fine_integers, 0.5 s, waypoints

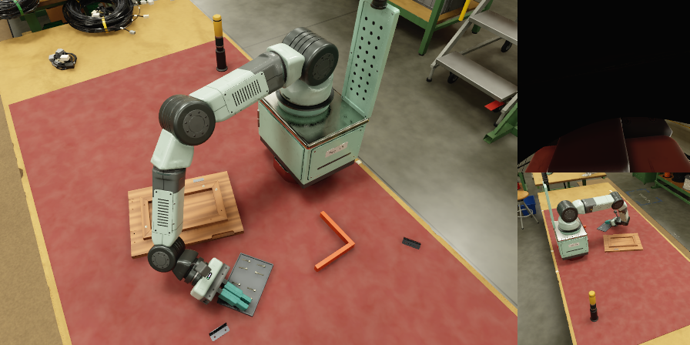R 401 315 781, -50 77 -39, -84 -55 0, 6. Camera 552 655 1690, -33 -57 -76, -86 51 -1
40120,31495,78057,-19860,10729,13127,606

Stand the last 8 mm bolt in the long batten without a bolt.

40550,30106,82362,-19892,10736,13064,11
